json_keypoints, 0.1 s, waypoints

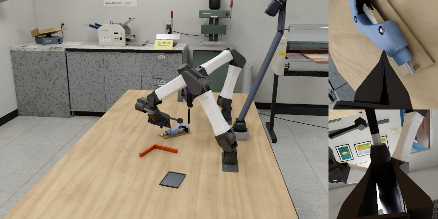R 268 -28 187, -13 98 -17, -99 -13 -1, 29. L 367 26 50, -17 -72 -67, 37 58 -73, 0. Camera 153 1757 693, 13 -95 -30, -99 -14 0
{"right": {"points": [283.4, -144.8, 207.8, 292.8, -24.3, 187.4, 243.7, -30.7, 187.1]}, "left": {"points": [387.5, 112.7, 130.6, 370.5, 31.6, 43.2, 363.2, 20.0, 57.7]}}

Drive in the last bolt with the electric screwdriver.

{"right": {"points": [282.0, -148.2, 196.2, 288.0, -28.5, 175.5, 248.8, -33.1, 175.3]}, "left": {"points": [386.3, 111.0, 132.7, 370.4, 31.0, 44.0, 363.2, 19.1, 58.4]}}
